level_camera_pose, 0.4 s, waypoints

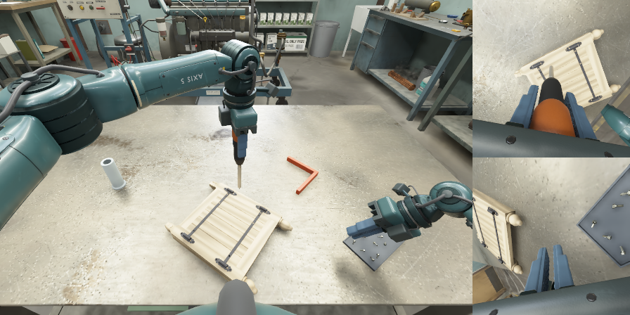R 300 505 291, -61 78 11, 78 62 -12, 8. L 8 339 430, 1 100 0, 26 0 -97, 37. Base. Head 0 41. Camera 587, 0 66 75, 100 0 0
R575626323439578511578562488008 L502585358501600500526500403037 B500500500 E500500

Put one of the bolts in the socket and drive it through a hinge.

R588629326467594506558525422009 L498595362500600501526500404027
